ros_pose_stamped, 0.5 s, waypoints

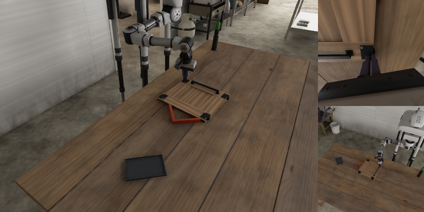R 526 -290 31, -3 20 -98, -99 -15 0, 5. Base. Camera 1024 -1329 672, -44 67 -60, 83 56 0
pose: {position: {x: 0.5256, y: -0.2899, z: 0.0306}, orientation: {x: -0.754, y: 0.649, z: 0.079, w: 0.065}}
gripper: {position: 0.0048}
base: {forward: 0.0000, left: 0.0000, turn_left: 0.000}

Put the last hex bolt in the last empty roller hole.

pose: {position: {x: 0.5283, y: -0.2889, z: 0.0296}, orientation: {x: -0.876, y: 0.472, z: 0.090, w: 0.048}}
gripper: {position: 0.0045}
base: {forward: 0.0000, left: -0.0002, turn_left: 0.000}
